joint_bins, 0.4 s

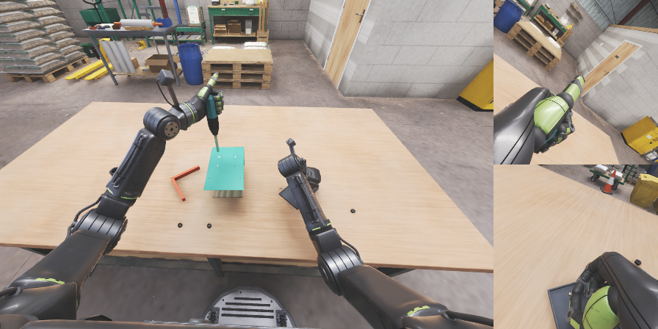R joints 28 2 -21 84 -30 -101 104, 561 -223 787, 34 2 -94, 5 -100 0, 0, tips 18 38 105, 19 52 107, 7 44 67, -10 42 60, -22 40 54. L joints 44 27 -26 103 45 -44 89, 615 68 1115, 30 -94 -12, -95 -31 2, 0, tips 65 -96 80, 23 -35 66, 5 -34 70, -11 -34 72, -28 -40 76. Torso joints 399. Base. Head 2 47. Camera 104 4 1367, 68 2 -73, 3 -100 0

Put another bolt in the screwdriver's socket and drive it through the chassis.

124 132 126 139 133 132 118 0 128 128 128 128 128 128 128 128 128 128 128 128 128 128 128 128 128 128 128 128 128 128 0 128 128 128 128 128 128 128 128 128 128 128 128 128 128 128 128 128 128 128 128 128
